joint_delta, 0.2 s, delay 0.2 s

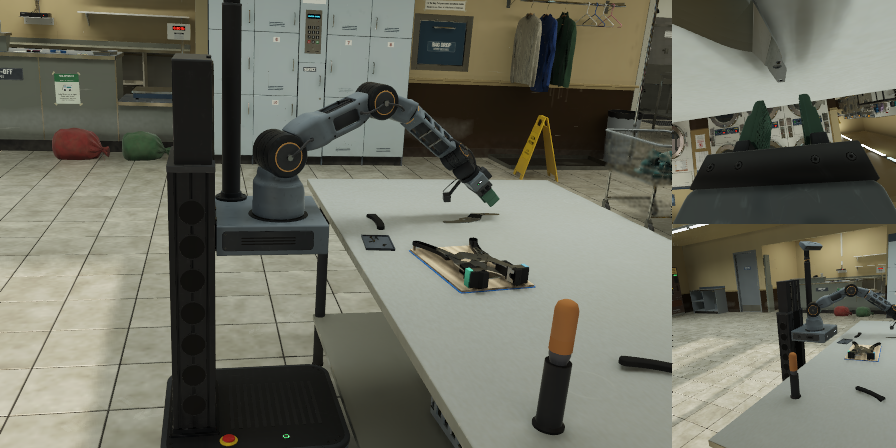R joints -18 59 67 -49 16 -118, 741 184 63, 70 0 -71, 0 100 1, 37. Torso joints 430. Base. Camera -130 -1702 567, 19 94 -29, 98 -18 5

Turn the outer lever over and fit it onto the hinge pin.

R500505494511495479500 B500500500
